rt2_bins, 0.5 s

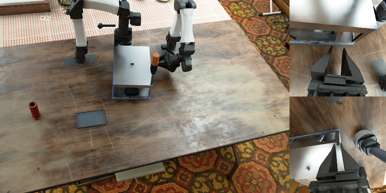R 106 -93 897, 1 -1 -100, -98 22 -1, 16. L 240 128 833, -28 -68 -68, -92 38 0, 32. Camera 1401 -410 2071, -58 25 -78, 29 95 9

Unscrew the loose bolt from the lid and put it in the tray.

0 128 128 128 128 128 128 242 128 128 128 128 128 128 145
